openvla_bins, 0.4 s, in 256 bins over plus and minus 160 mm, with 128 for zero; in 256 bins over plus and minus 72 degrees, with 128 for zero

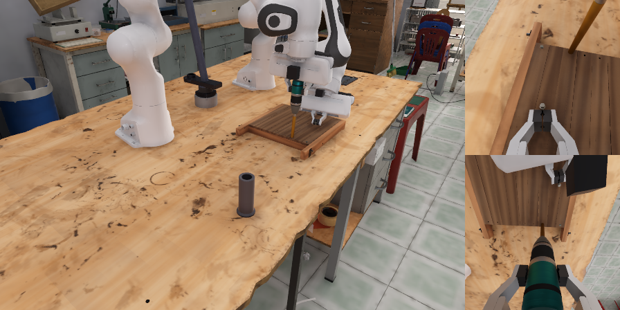R 205 -206 1076, -1 87 49, 80 30 -51, 35. L 299 -119 1210, -32 93 -19, -89 -23 39, 2. Camera 560, 0 -87 -50

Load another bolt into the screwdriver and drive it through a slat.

128 128 128 128 128 128 1 128 133 132 128 128 128 9
